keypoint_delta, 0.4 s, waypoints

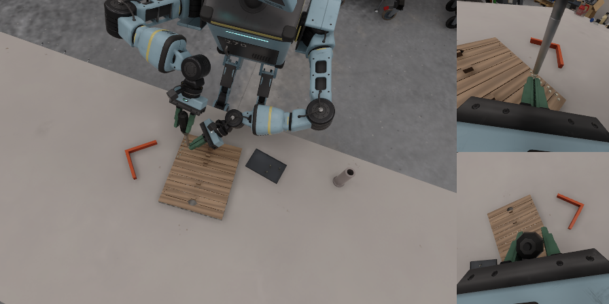R -119 812 482, -25 84 -49, -89 0 45, 35. L -102 993 496, -82 45 -35, -39 1 92, 2. Base. Camera 1811, 4 90 43, 100 -5 0

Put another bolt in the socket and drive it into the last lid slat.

R500499500469499516531499485 L500494500502499495498499503 B500500500
